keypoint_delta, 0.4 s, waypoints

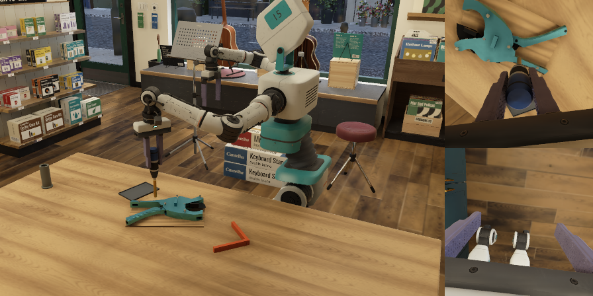R -50 617 2194, 0 100 0, 48 0 88, 128. L -250 661 1484, 0 100 1, -84 0 -54, 35. Base. Camera 868, 0 37 93, 100 -1 0

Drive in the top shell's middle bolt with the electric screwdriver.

R500499500 L531500491511499505494499494 B500500500
